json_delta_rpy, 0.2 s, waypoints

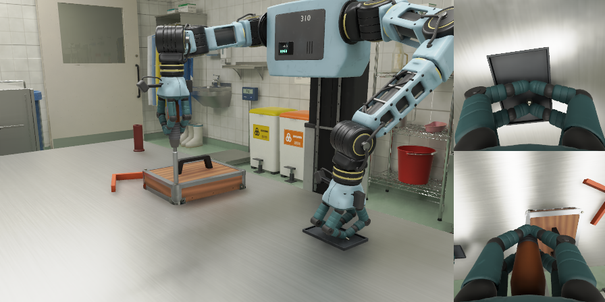R 557 -26 202, -1 -2 -100, -11 -99 2, 0, tips 21 -3 129, 19 6 130, -19 5 130, -19 -5 129. L 404 375 -3, -2 -11 -99, -98 22 0, 0, tips 19 6 109, 19 -7 110, -19 -7 108, -19 7 108. Base. Camera 1093 836 366, -62 -75 -22, -77 64 -1

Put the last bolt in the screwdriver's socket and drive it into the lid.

{"right": {"position": {"x": 0.3, "y": 0.2, "z": 0.7}, "thumb": {"thumb_x": -2.3, "thumb_y": 22.6, "thumb_z": -15.3}, "index": {"index_x": 0.0, "index_y": -32.7, "index_z": -24.6}, "middle": {"middle_x": 0.0, "middle_y": -32.0, "middle_z": -24.3}, "ring": {"ring_x": 0.0, "ring_y": 30.3, "ring_z": -23.1}}, "left": {"position": {"x": 0.4, "y": 0.0, "z": -1.0}, "rotation": {"roll": -0.2, "pitch": 0.2, "yaw": 0.0}, "thumb": {"thumb_x": 0.0, "thumb_y": -2.0, "thumb_z": -2.1}, "index": {"index_x": 0.0, "index_y": 3.5, "index_z": -3.2}, "middle": {"middle_x": 0.0, "middle_y": 1.7, "middle_z": -1.4}, "ring": {"ring_x": 0.0, "ring_y": -1.7, "ring_z": -1.4}}}
